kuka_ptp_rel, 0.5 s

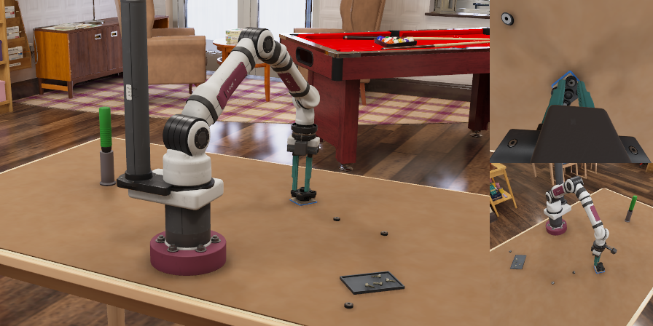R joints 9 50 83 -13 56 142, 468 -69 51, 0 3 -100, -21 98 3, 21. Camera -1351 -843 701, 85 44 -28, 46 -89 1

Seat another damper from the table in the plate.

PTP_REL {A1 6.61, A2 -4.14, A3 5.01, A4 -1.06, A5 -0.86, A6 -21.16}
GRIP(29.2)
